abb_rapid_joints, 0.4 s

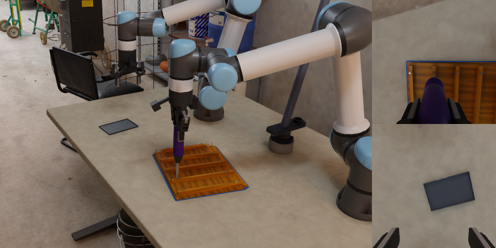R joints -34 -14 124 111 90 66, 441 -509 961, 0 0 -100, 99 -17 0, 84. L joints 30 17 92 109 90 15, 509 7 966, 1 0 -100, -26 -97 0, 36. Camera 1157 989 1547, -51 -75 -43, -83 55 4
T_ROB_R: MoveAbsJ [-33.5,-13.7,123.9,110.5,90.0,66.3], vmax, fine, tool0;
T_ROB_R: g_MoveTo 83.9;
T_ROB_L: MoveAbsJ [30.0,16.8,91.8,108.9,90.4,15.1], vmax, fine, tool0;
T_ROB_L: g_MoveTo 36.0;

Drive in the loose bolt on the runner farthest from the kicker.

T_ROB_L: MoveAbsJ [30.0,17.1,91.9,109.0,90.4,15.0], vmax, fine, tool0;
T_ROB_L: g_MoveTo 26.2;
